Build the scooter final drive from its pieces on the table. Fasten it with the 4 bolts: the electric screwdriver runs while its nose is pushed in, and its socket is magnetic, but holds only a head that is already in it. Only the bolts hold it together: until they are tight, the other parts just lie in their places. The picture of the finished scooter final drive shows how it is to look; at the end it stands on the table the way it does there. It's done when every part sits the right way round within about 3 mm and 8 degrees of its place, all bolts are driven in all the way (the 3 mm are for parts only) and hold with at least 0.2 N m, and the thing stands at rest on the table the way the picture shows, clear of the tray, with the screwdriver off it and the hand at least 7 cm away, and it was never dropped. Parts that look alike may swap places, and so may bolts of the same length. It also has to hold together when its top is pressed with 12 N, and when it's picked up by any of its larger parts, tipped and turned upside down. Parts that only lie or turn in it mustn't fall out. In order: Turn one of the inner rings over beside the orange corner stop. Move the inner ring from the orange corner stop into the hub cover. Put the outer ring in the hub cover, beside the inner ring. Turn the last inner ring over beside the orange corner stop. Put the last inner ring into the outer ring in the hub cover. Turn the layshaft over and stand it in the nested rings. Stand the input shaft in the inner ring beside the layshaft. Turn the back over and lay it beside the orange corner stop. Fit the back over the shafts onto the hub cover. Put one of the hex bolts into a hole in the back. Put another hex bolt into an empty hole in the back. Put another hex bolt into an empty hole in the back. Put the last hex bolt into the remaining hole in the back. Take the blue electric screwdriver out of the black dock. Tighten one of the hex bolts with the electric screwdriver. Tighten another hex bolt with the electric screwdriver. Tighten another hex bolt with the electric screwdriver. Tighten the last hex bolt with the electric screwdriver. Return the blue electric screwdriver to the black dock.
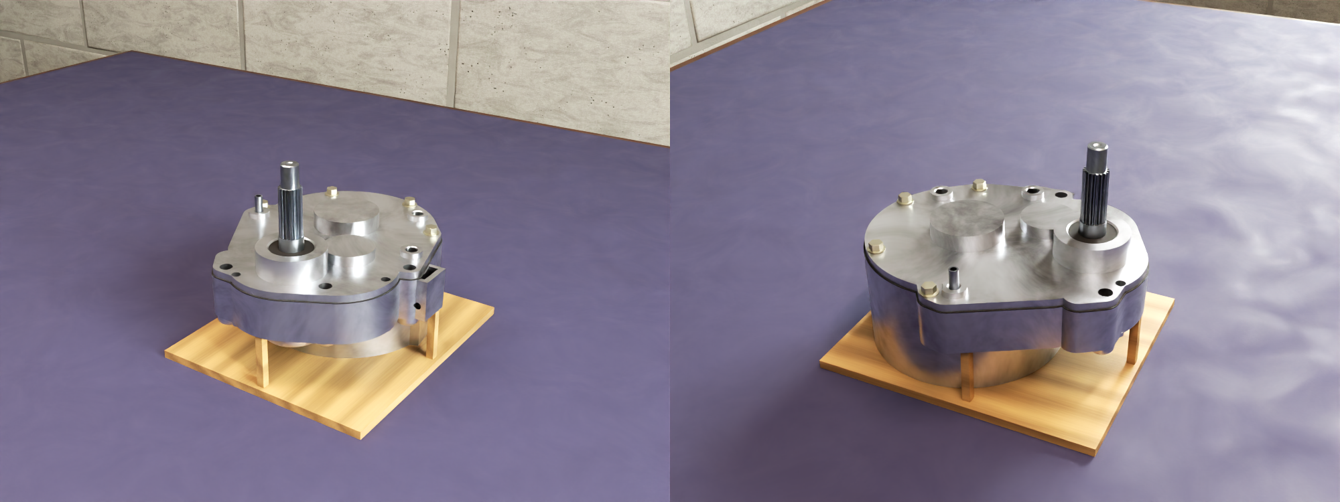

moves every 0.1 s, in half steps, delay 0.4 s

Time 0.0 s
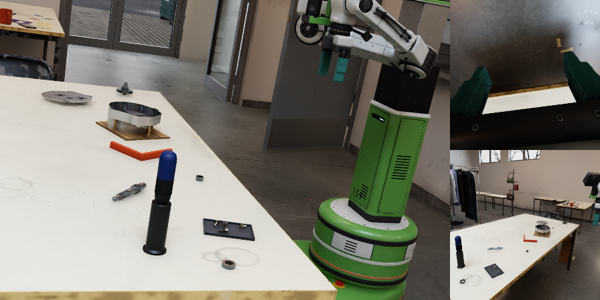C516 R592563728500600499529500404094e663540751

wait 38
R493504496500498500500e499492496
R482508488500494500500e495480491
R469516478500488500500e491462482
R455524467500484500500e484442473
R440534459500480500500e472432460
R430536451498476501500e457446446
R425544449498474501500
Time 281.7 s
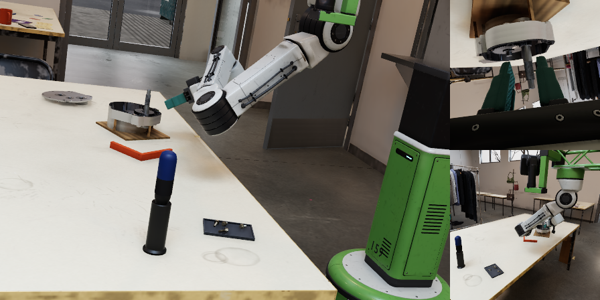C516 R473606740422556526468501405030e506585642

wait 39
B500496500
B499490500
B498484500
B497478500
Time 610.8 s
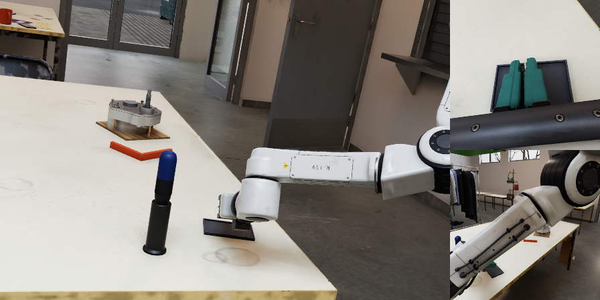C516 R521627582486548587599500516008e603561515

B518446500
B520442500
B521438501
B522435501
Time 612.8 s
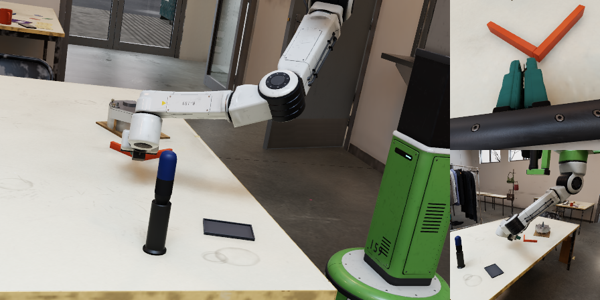C516 R457627671486548587599500516008e541561604

hold
hold
hold
hold
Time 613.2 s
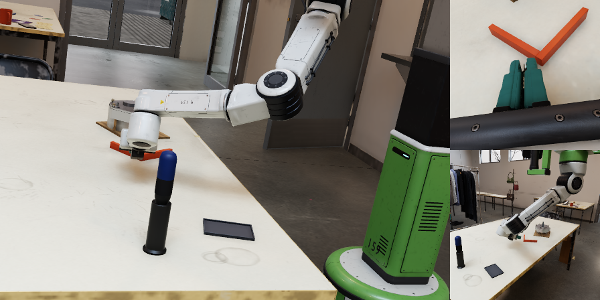C516 R456627672486548587599500516008e540561605

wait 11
R501492502
R500482506498502501500
R499464513496504499500
R498444521493506498500
R498424530489508499500
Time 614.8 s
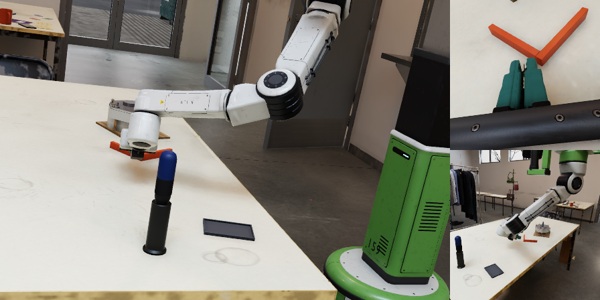C516 R457627672486548587599500516008e540561605

R500412537487510499500
R499408546485512498500
R493410556481514499500
R491418565479518500500
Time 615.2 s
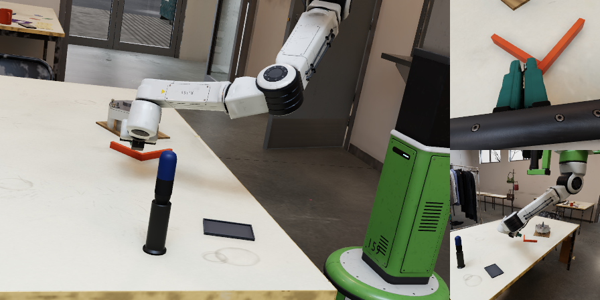C516 R456620675488550586599500514008e539556602

R491430569475520501500
R490442574473520499500
R489450578471522502500
R489458578472522504500
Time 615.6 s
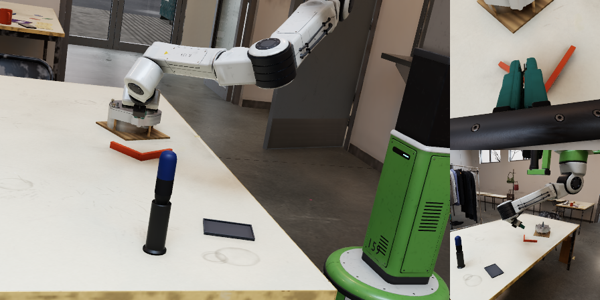C516 R455599686497562579600501503008e525536597

R489466578470524504500
R488476580471524506500
R486484583469524507500
R486492583469522509500
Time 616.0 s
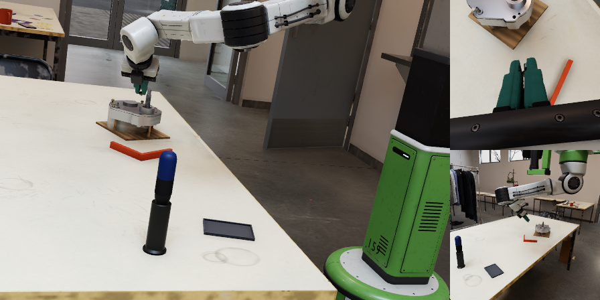C516 R453589699506574567600500490008e510523603

R484496584470522511500
R484502582472522512500
R483506580472524512500
R483510580473524514500
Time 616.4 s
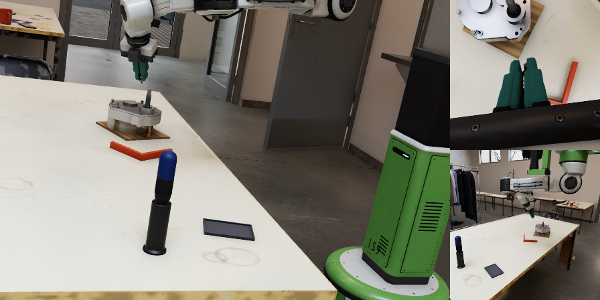C516 R450583716513587547596500473008e492510620

R481512580471524516500
R481516580471522516500
R481520578474522518500
R481528578476522519500
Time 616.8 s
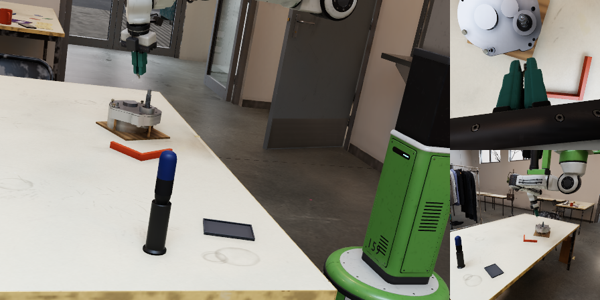C516 R447584735511597523590500455008e478503651

R481536580476524519500
R483546580476524519500
R483554578479522521500
R482558568483518519500
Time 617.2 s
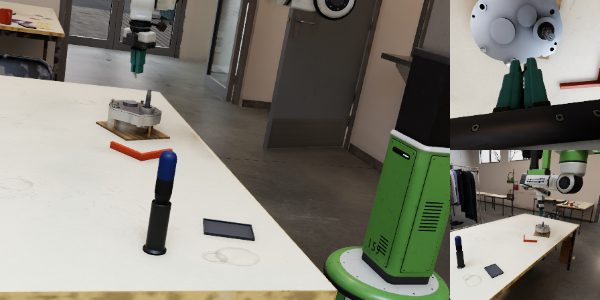C516 R442588751502600503581500441008e476503678

R483560557486516516500
R488550539489512513500
R493536525494508508500
R496520514497504505500
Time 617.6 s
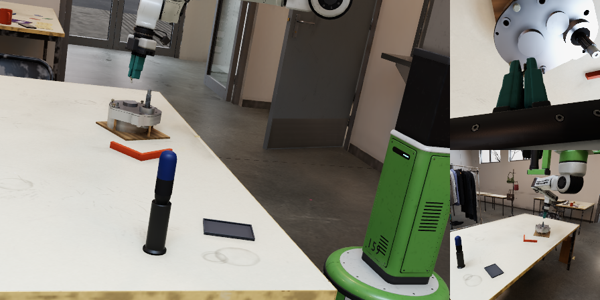C516 R439596766490599489572500430008e480508699

R497510505
hold
hold
hold
